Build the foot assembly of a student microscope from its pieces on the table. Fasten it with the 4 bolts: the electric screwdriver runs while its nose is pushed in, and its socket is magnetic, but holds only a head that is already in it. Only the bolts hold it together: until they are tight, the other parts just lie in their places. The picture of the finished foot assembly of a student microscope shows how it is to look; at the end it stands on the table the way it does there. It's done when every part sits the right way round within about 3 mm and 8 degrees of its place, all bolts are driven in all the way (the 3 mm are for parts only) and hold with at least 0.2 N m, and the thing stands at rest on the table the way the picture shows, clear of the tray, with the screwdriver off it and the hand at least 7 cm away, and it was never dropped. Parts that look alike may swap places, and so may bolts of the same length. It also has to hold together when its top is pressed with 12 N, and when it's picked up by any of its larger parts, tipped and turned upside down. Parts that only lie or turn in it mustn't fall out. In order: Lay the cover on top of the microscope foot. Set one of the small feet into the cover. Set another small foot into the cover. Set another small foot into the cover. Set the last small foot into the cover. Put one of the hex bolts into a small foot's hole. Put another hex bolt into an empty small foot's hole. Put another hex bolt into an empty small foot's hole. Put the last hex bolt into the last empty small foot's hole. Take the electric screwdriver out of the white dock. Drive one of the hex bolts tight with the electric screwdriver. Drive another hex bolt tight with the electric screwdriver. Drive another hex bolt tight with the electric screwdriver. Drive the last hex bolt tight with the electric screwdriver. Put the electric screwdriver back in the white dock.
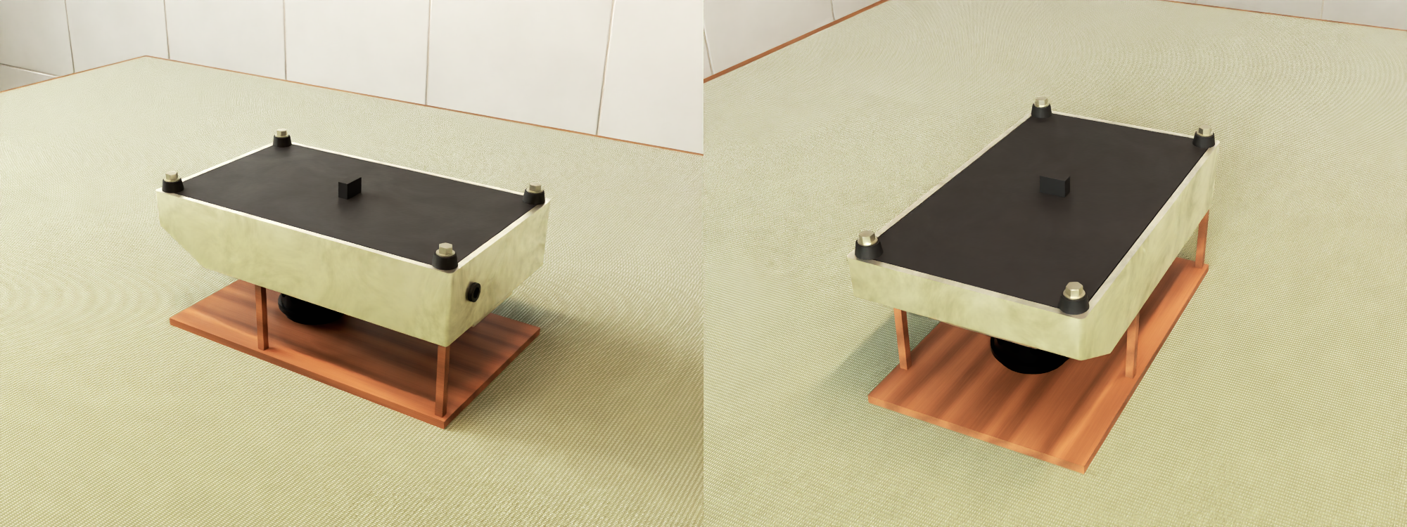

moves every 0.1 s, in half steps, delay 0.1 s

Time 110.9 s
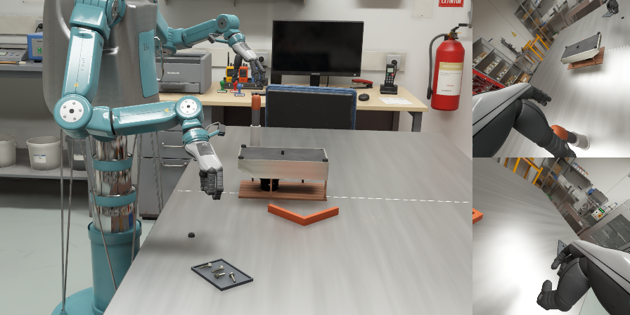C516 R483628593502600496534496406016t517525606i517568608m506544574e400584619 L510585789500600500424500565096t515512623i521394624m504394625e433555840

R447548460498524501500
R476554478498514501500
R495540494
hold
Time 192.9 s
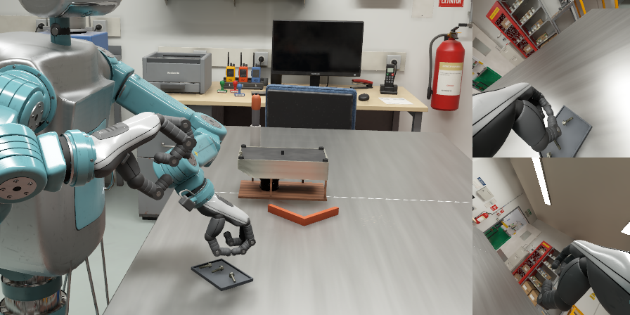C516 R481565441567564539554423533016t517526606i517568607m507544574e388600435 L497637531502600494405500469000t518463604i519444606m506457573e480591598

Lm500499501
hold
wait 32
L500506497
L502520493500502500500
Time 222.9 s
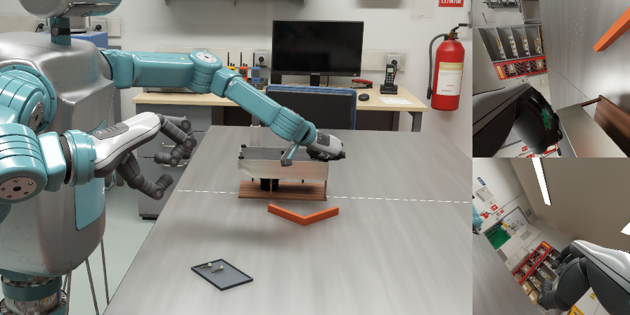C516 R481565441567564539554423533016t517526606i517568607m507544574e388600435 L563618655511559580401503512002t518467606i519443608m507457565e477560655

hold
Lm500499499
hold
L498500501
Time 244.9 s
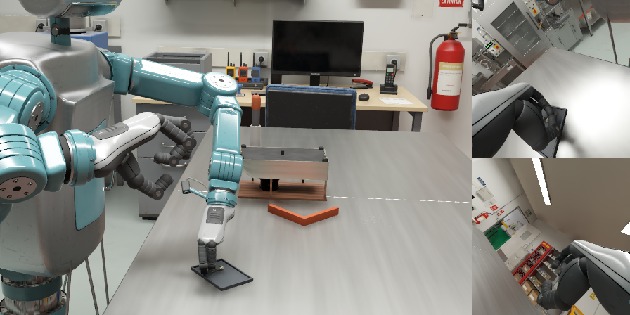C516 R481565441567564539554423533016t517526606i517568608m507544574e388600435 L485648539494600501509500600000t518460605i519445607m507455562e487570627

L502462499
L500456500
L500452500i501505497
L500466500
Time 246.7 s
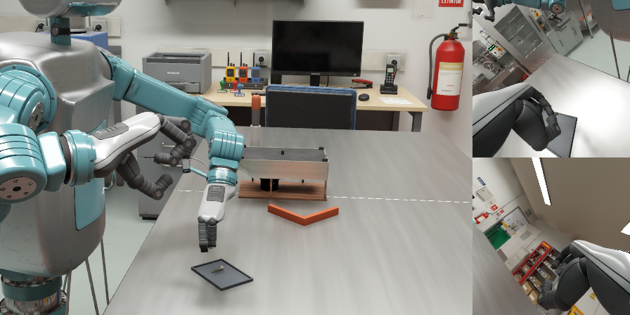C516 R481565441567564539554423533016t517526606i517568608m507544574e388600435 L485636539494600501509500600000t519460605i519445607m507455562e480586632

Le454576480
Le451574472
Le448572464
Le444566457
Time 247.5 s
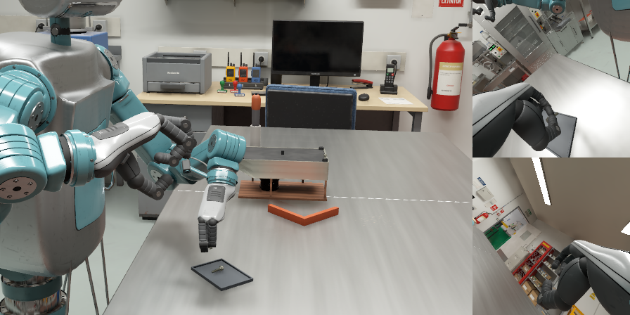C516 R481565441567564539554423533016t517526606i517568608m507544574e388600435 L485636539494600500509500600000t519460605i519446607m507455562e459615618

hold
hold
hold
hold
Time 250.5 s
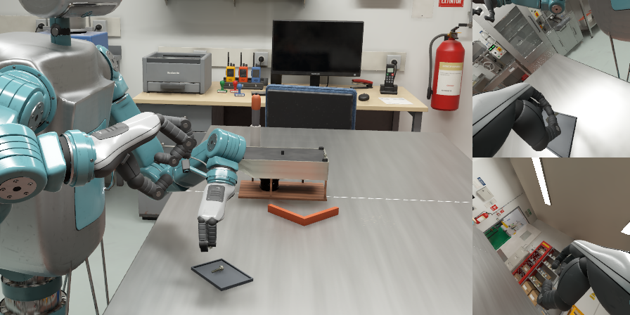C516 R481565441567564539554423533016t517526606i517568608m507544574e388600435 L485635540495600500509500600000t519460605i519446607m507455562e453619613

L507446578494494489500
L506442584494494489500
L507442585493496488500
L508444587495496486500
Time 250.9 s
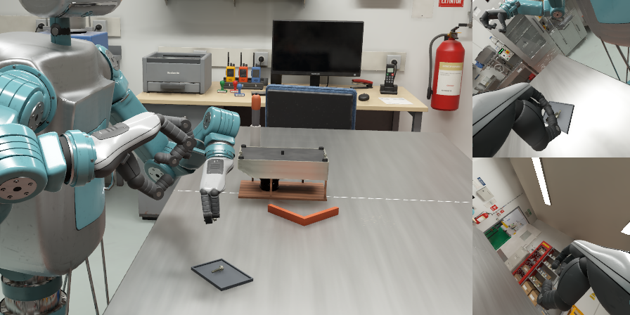C516 R481565441567563539554423533016t517526606i517568608m507544574e388600435 L487625555503600496505504600000t519460605i519446607m507455562e455615629

L510446588495494486500
L512450592496494488500
L513456593497494487500
L513462596498494484500e465478567
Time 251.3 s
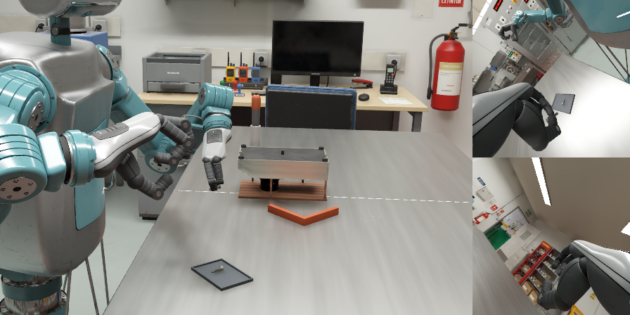C516 R481565441567563539554423533016t517526606i517568608m507544574e388600435 L489613573514599492502508600000t519460605i519446607m507455562e452611644

L512466599498494484500
L513472603498494484500
L515476605498494484500e442480556
L513482603499494483500
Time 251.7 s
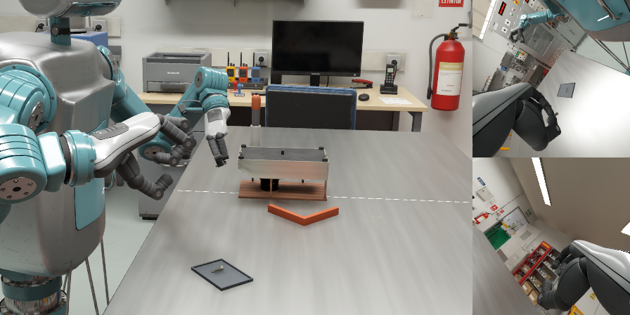C516 R481565441567563539554423533016t517526606i517568608m507544574e388600435 L492606594525596491499510600000t519460605i519446607m507455562e443606659

L509490601502494483500
L509496601502494483500e439498522
L510498603502494483500
L512502604502492483500
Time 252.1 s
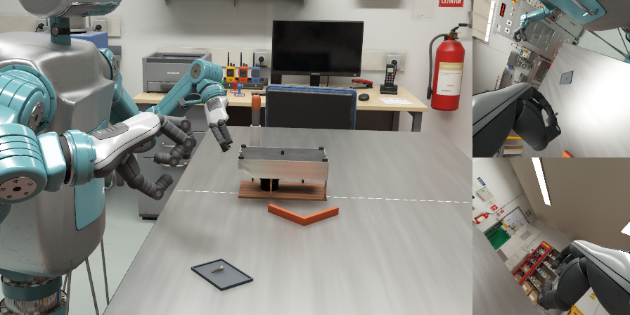C516 R480565441567563539554423533016t517526606i517568608m507544574e388600435 L495603615538592492496511599000t519460605i519446607m507455562e430604666

L512504604503492485500
L512506604505492484500e470508497
L512506604505494484500
L512506604505494484500
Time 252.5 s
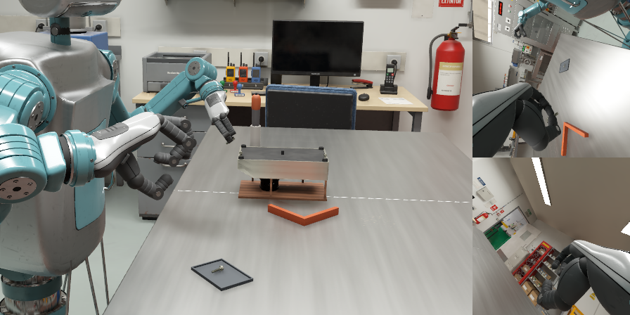C516 R480565441567563539554423533016t517526606i517568608m507544574e388600435 L498603637549587495493510599000t519460605i519446607m507455562e421605667

L512506604506492485500
L512506604508492484500
L513506603509492486500
L512506601509492486500
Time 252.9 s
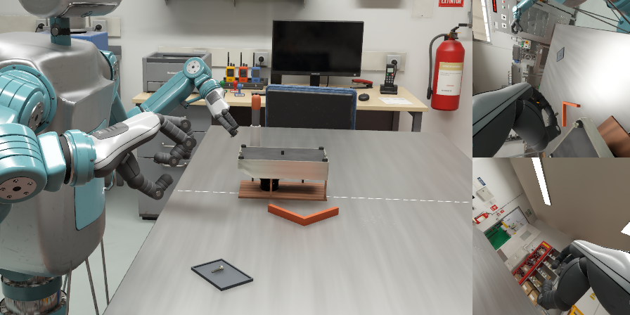C516 R480565441567564539554423533016t517526606i517568608m507544574e388600435 L501603659560580500489508599000t519460605i519446607m507455562e418605668

L512506601509492486500t501496498
L517514598509492486500
L522526594510492487500
L523540570508494491500
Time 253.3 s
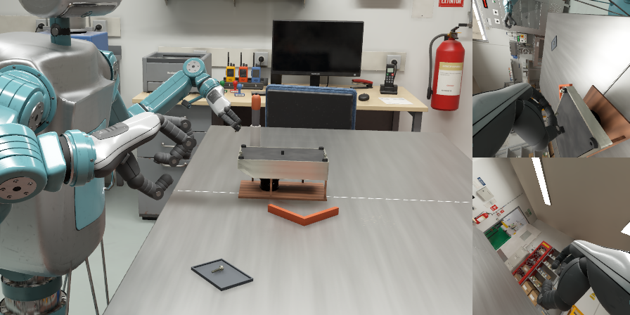C516 R480565441567563539554423533016t517526606i517568608m507544574e388600435 L504604680568573508485503599000t519460605i520446607m507455562e419602670

L522548539
L515540513503498498500
L507520502
hold
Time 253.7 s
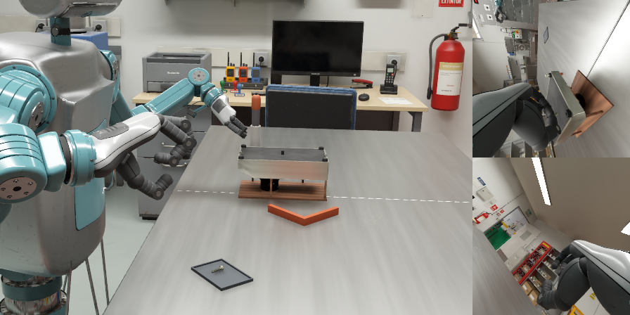C516 R481565441567564539554423533016t517526606i517568608m507544574e388600435 L508612690571569512483501599000t519460605i520446607m507455562e421602670

hold
hold
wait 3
L500502500
L503506500501502502500
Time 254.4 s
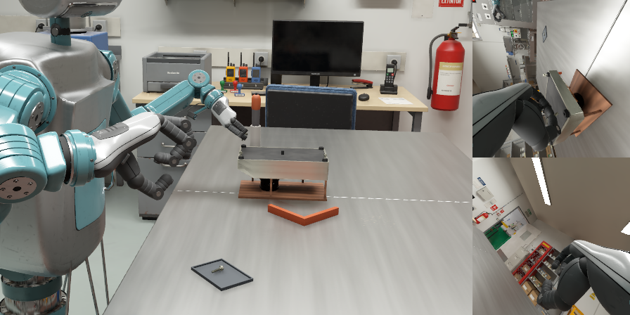C516 R481565441567564539554423533016t517526606i517568608m507544574e388600435 L509612690571569513483500598000t519460605i520446607m507455562e421602670

L504510502
L504510502
L501508502
L501508502
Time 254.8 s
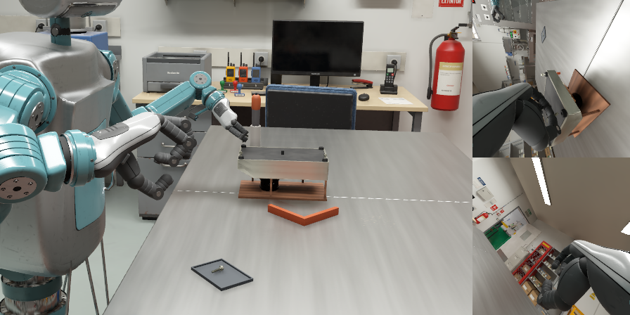C516 R481565441567564539554423533016t517526606i517568608m507544574e388600435 L509614690571570512483499599000t519460605i520446607m507455562e421602670

L501506502
L500506500
L500504500
hold
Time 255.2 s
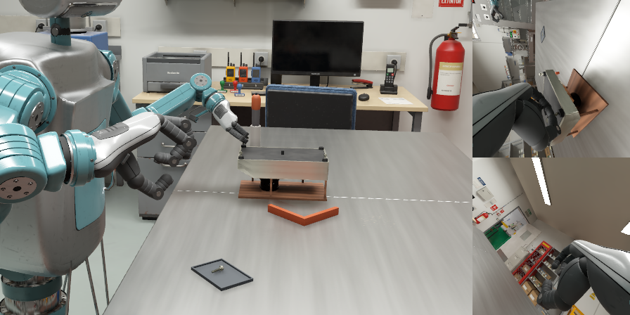C516 R481565441567564539554423533016t517526606i517568608m507544574e388600435 L509615690571569512483499599000t519460605i520446607m507455562e421603670

L503502500
L503502500
L503502500
L501500502503500490500
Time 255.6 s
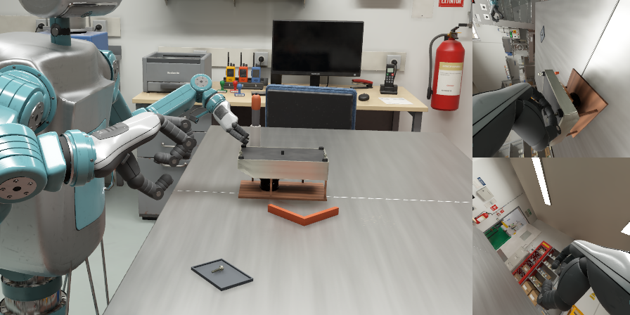C516 R481565441567564539554423533016t517526606i517568608m507544574e388600435 L510616690571570512483499599000t519460605i520446607m507455562e422603670

L500500500504500482500
L497502500504500472500
L496500501506500468500
L493502500506500465500
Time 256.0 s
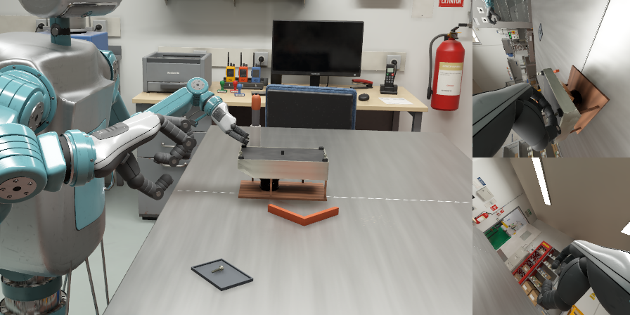C516 R481565441567564539554423533016t517526606i517568608m507544574e388600435 L510616690578561514483499599000t519460605i520446607m507455562e420606667

L492502499506500465500
L494504499506500468500
L496502501507500470500
L496502501504500469500
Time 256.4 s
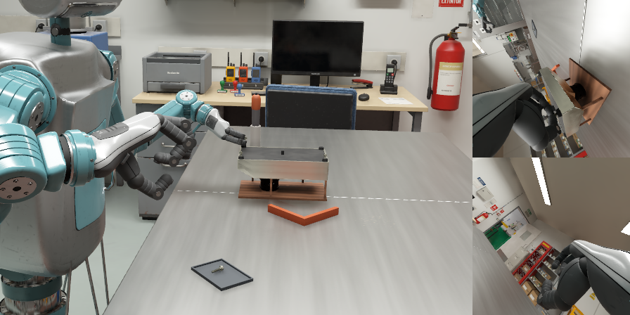C516 R480565441567564539554423533016t517526606i517568608m507544574e388600435 L509615691591539516483499599000t519460605i520446607m507455562e417613659

L493504500504498472500
L496504501504498482500
L497504500502500493500
hold
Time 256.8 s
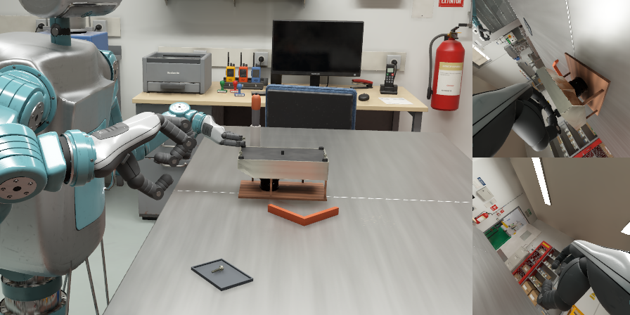C516 R481565441567564539554423533016t517526606i517568608m507544574e388600435 L508615691596521518482499598000t519460605i520446607m507455562e417617654

hold
hold
hold
Lt501496499
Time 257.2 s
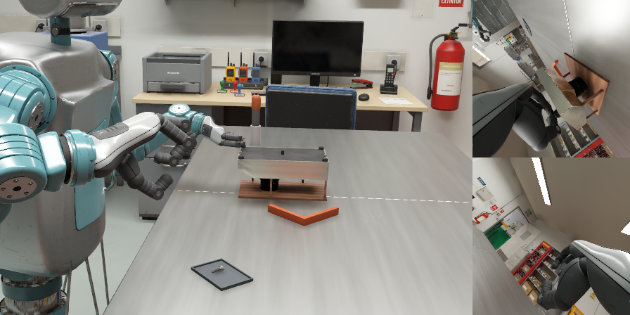C516 R481565441567564539554423533016t517526606i517568608m507544574e388600435 L508616691596521517483499598000t519460605i520446607m507455562e417617653

Lt500498499i500502499
Lt500501500i500499500
hold
Lt500502500i500498500
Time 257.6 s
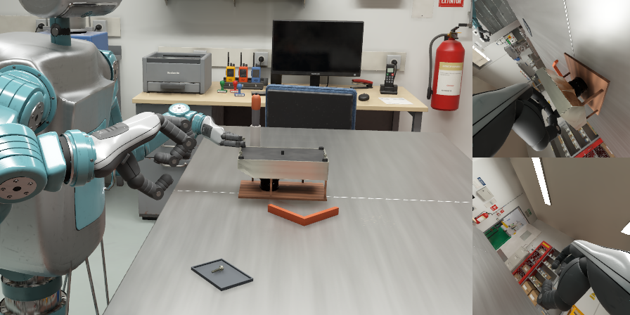C516 R481565441567564539554423533016t517526606i517568608m507544574e388600435 L508616691596521517483499598000t519460606i519445607m507455562e417617653

Lt500502500i500498500m500500501
Lt500503500i500498500m500501504
Lt499502501i499498501m500501506
Lm500500506
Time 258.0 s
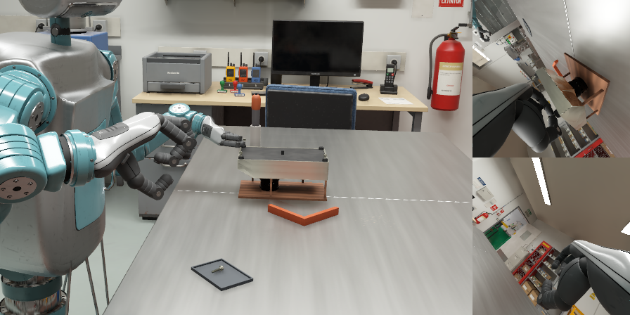C516 R481565441567564539554423533016t517526606i517568608m507544574e388600435 L508616691596521517483499598000t519463606i519443607m507455564e417617653

Lt499504501i499496501m500500506
Li499496500m500500505
Lm500501504
Lt500501500i500499500m499501503
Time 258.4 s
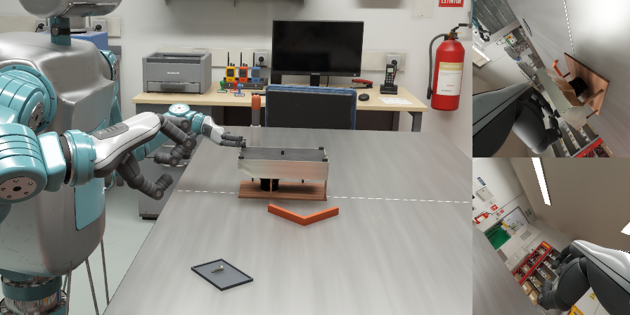C516 R481565441567564539554423533016t517526606i517568608m507544574e388600435 L508616691596521517483499598003t518466607i518440608m507456571e417617653

L494494499t500506500i500495500
L483488498498500504500t500504500i500498500
L479482499497502510500t500506501i499495500
L482482499496502518500t500501500i500499500
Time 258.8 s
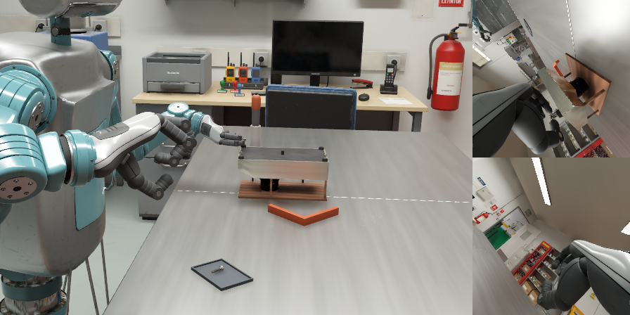C516 R481565441567564539554423533016t517526606i517568608m507544574e388600435 L507615690596522517483499598009t518470607i518436608m506457574e415617654

L488482497492502526500t499502500i499497500
L490480497491502532500t500500499i500499500
L490478497491504532500t499502500i499498500
L490478497493504530500t500501500i499500500
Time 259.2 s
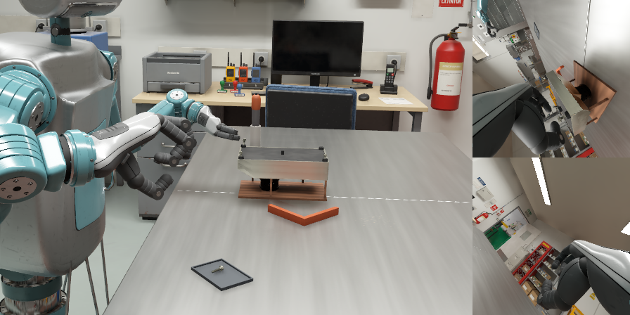C516 R481565441567564539554423533016t517526606i517568608m507544574e388600435 L503611690591539514484501599012t517472607i517433608m506457574e413613659

L492482499493502528500t500502500i500499500
L493488498494502522500
L496494498497502515500
hold
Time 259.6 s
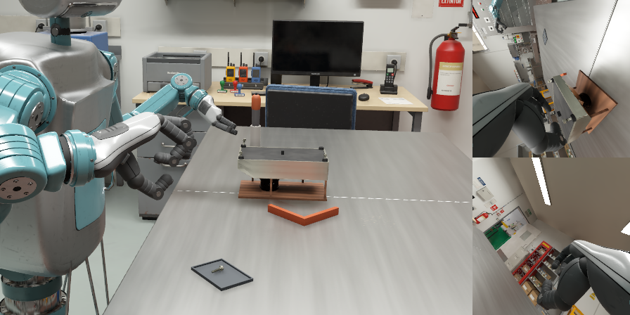C516 R481565441567564539554423533016t517526606i517568608m507544574e388600435 L501608689582556510486502599014t517474606i517432608m506457574e413607666

hold
L500500500
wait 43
L503508500
L511522502
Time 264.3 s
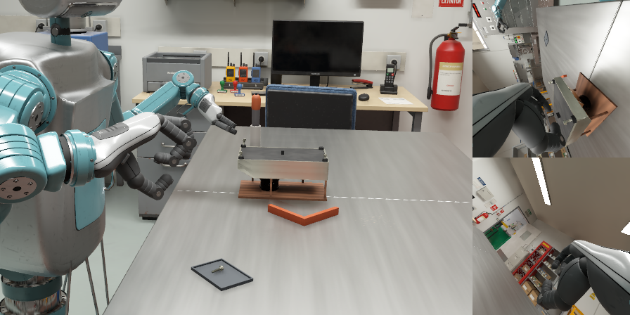C516 R481565441567564539554423533016t517526606i517568608m507544574e388600435 L501608689580559510486502599015t517474606i517432608m506457574e414606667

L517534502
L520536503
L517532502
L517526502
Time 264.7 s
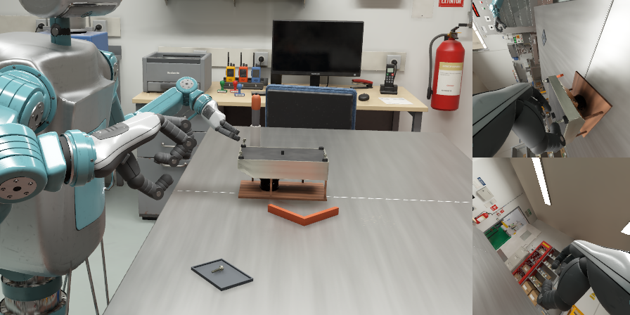C516 R481565441567564539554423533016t517526606i517568608m507544574e388600435 L504614689580559510486503599015t517474606i517432608m506457574e415607666

L517518502
L518512504
L514506502
hold
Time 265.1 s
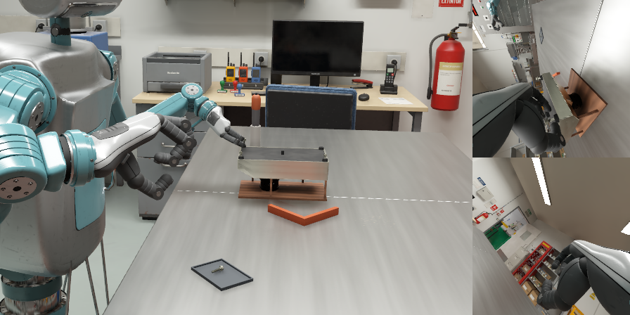C516 R481565441567564539554423533016t517526606i517568608m507544574e388600435 L508618690580559510486503599015t517474606i517432608m506457574e418607666

hold
L500500500t500499500i500501500
Lt500495500i500505500
hold
Li500505500
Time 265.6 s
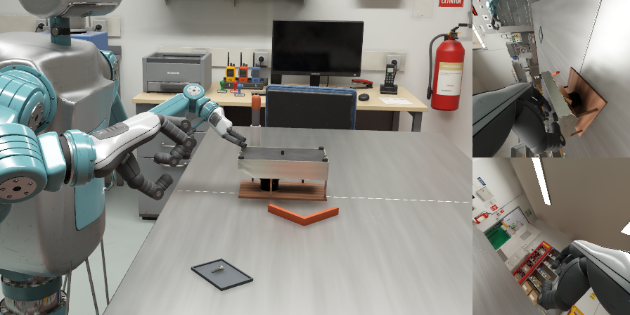C516 R481565441567564539554423533016t517526606i517568608m507544574e388600435 L508618690580559510486502599013t517473607i517433608m506457574e418607666

Li501505500
Li501505500
Lt501498500i501506500
Lt500497500i500506500
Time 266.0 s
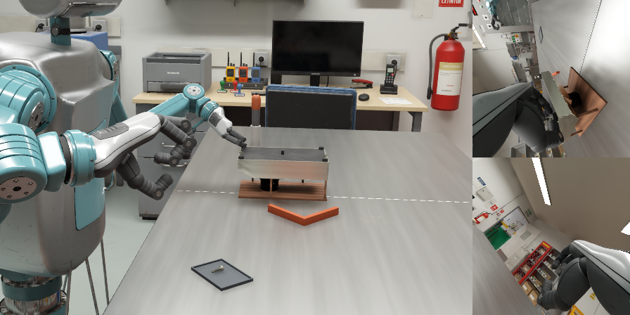C516 R481565441567564539554423533016t517526606i517568608m507544574e388600435 L508618690580559510486502599006t517469607i518439608m506457574e418607666

Lt500496500i500506500
Lt500498500i500501499
Lt500499499i500502498
Lt501497497i501504496m501500497
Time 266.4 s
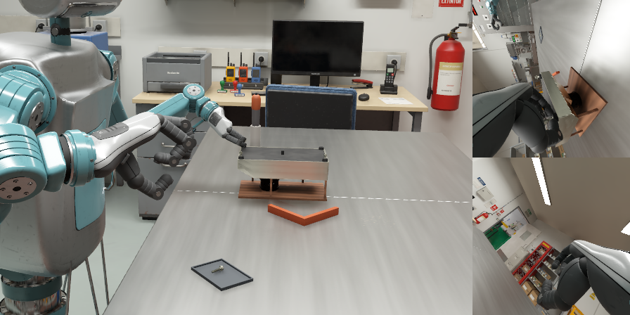C516 R480565441567564539554423533016t517526606i517568608m507544574e388600435 L508618690580559510486502599002t517467607i518443609m506457574e418607666

hold
Lt501496498i501506498m500500497
Lm500500497
Lm500500497
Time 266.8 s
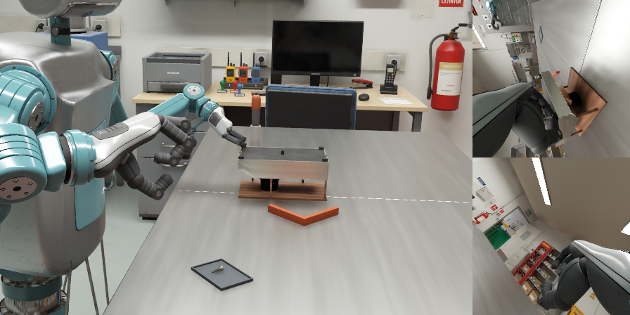C516 R481565441567564539554423533016t517526606i517568608m507544574e388600435 L508618690580559510486502599002t518467606i518443608m507457571e418607666

Lm500500497
Lm500500497
Lm500500497
L500500500m500500497
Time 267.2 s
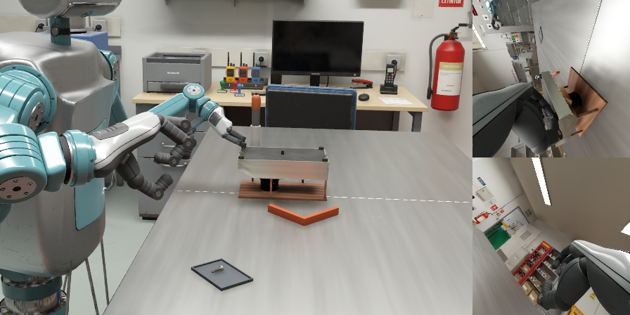C516 R480565441567564539554423533016t517526606i517568608m507544574e388600435 L508618690580559510486502599002t518467607i518443609m506457568e418607666

Lm500500497
Lm500499498
hold
Lm500499499
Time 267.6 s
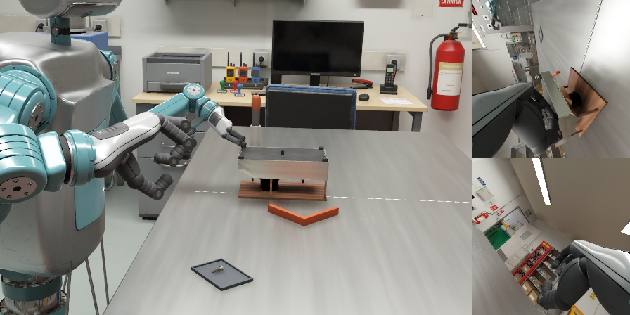C516 R481565441567564539554423533016t517526606i517568608m507544574e388600435 L508618690580559510486502599002t518467607i518443609m507457564e418607666

Lm500499499
hold
L499500498
L498498497
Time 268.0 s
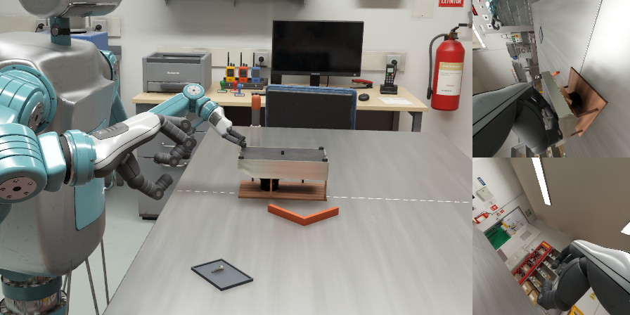C516 R481565441567564539554423533016t517526606i517568608m507544574e388600435 L508618690580559510486502599003t518467607i518443609m507455563e418607666

L496498495t500496498
L500498497
hold
L504500502
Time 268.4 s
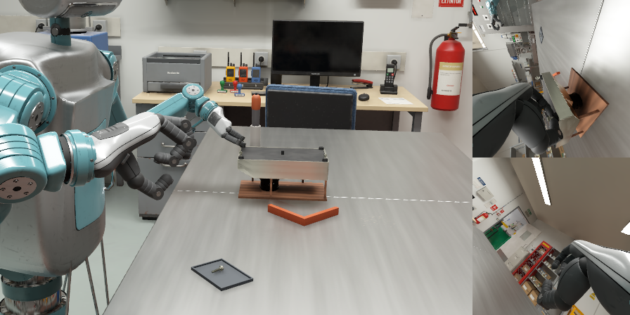C516 R481565441567564539554423533016t517526606i517568608m507544574e388600435 L508618689580559510486502599003t518467607i518443609m507455563e418607666

hold
L502500503
hold
L500500503
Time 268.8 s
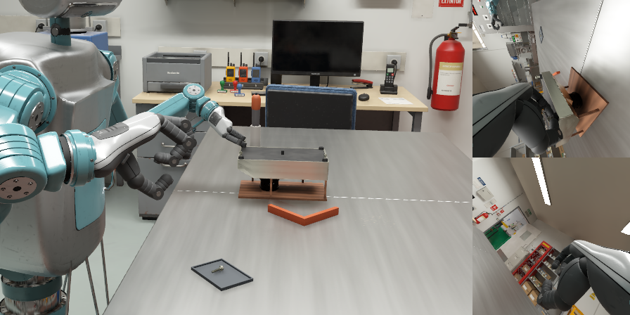C516 R481565441567564539554423533016t517526606i517568608m507544574e388600435 L508618690580559510486502599003t518467607i518443609m507455563e418607666

hold
L497502502
hold
L497502500t500495498i501506497
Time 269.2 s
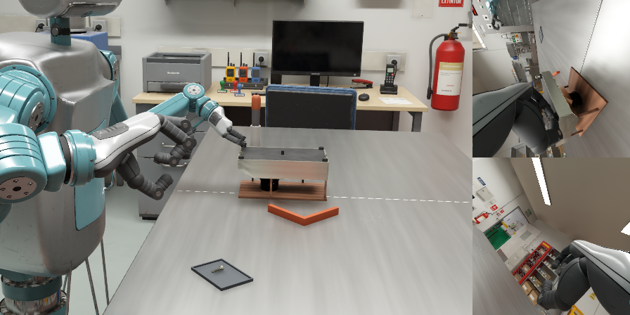C516 R481565441567564539554423533016t517526606i517568608m507544574e388600435 L508618690580559510486502599002t518466607i518444609m507455563e418607666

hold
L498502497
hold
L499502496
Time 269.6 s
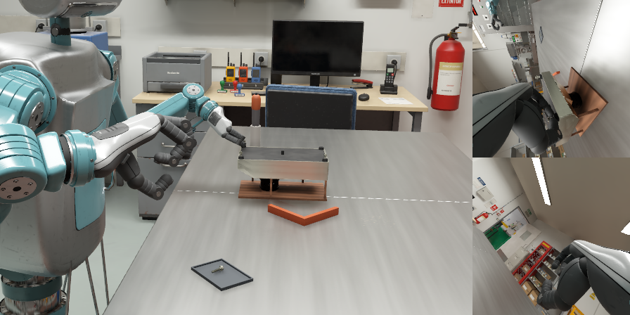C516 R481565441567564539554423533016t517526606i517568608m507544574e388600435 L508618690580559510486502599002t518466607i518444609m507455563e418607666

hold
L502502499
hold
hold
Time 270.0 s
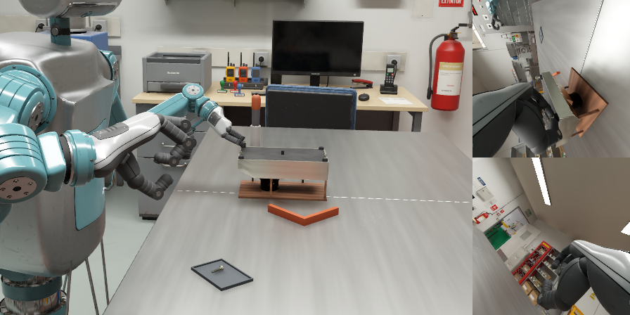C516 R480565441567564539554423533016t517526606i517568608m507544574e388600435 L508618690580559510486502599002t517466607i519445609m507455563e418607666

Lt501495497
L501504502
Lt501497498i501503498
Lt500499500i500501500
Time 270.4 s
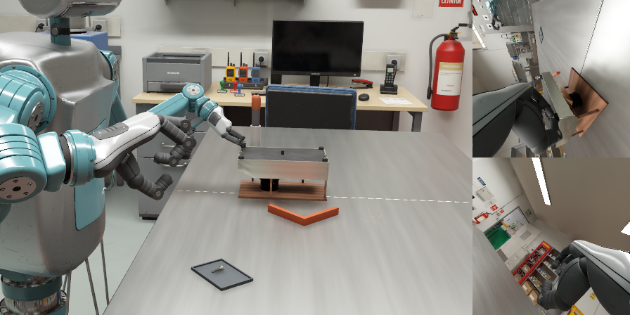C516 R480565441567564539554423533016t517526606i517568608m507544574e388600435 L508618690580559510486502599002t517466607i519444609m507455563e418607666

Lt500501500i500499500
Lt500502500i500498500
Lt500503501i500498500
Lt500504500i499497500
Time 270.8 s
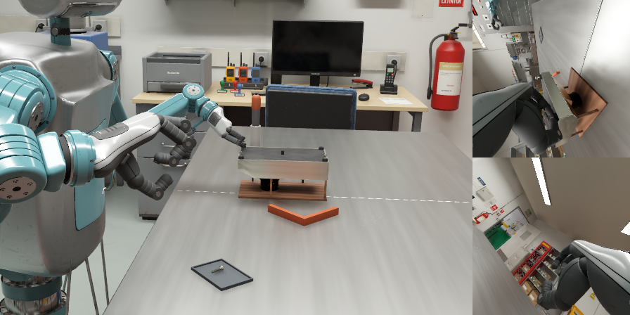C516 R480565441567564539554423533016t517526606i517568608m507544574e388600435 L508618690580559510486502599003t517467607i518443609m507455563e418607666

Lt500508501i499491500m500501503
Lt500508500i499490499m500501506
Lt500504499
Lt500500499m500500506
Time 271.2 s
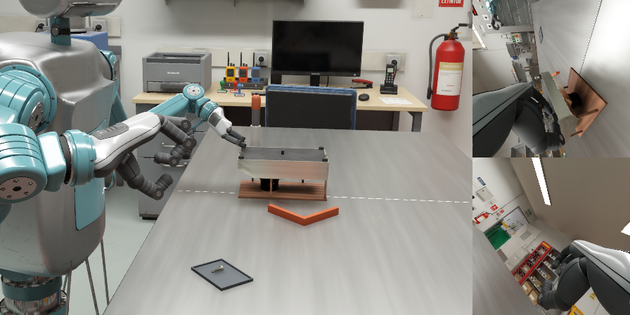C516 R481565441567564539554423533016t517526606i517568608m507544574e388600435 L508618690580559510486502599014t517475607i518436608m507456565e418607666

L494498499m500500506
L483492498
L474482495
L474466495
